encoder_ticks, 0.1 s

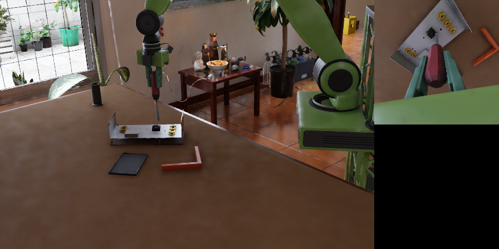R joints -5 29 122 0 29 -67, 700 52 208, 0 0 -100, -94 33 1, 28. Torso joints 632. Base. Camera 256 1571 725, 20 -90 -39, -98 -19 -4
1996,2382,3432,2052,2378,1289,28,632,0,0,2048

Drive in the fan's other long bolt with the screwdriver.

2001,2393,3439,2054,2360,1282,0,632,0,0,2048
